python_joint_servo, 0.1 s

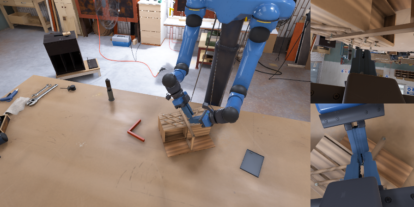R joints -16 44 73 39 -102 -65, 637 83 215, 0 64 -77, 100 6 5, 11. L joints 7 34 77 56 -103 104, 637 99 176, 9 -80 -59, 100 8 5, 2. Torso joints 604. Base. Camera 1336 359 948, -60 -44 -67, -58 81 -1
right.servo_j([-0.273, 0.773, 1.274, 0.683, -1.773, -1.139])
right.gripper.move(0.011)
left.servo_j([0.119, 0.589, 1.352, 0.983, -1.805, 1.807])
left.gripper.move(0.002)
torso.move(0.604)
base.move(0.000, 0.000, 0.000)

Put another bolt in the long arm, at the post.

right.servo_j([-0.275, 0.771, 1.269, 0.682, -1.767, -1.142])
left.gripper.move(0.000)
